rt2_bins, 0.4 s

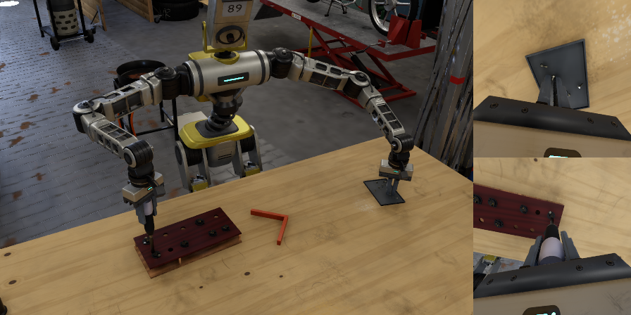R 438 -419 955, 1 1 -100, 50 -86 0, 34. L 470 479 775, 0 0 -100, -67 -75 0, 7. Base. Camera 1428 -606 1794, -76 36 -55, 42 91 0

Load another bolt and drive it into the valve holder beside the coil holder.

0 128 128 128 128 128 128 255 128 128 128 128 128 128 254 128 128 128
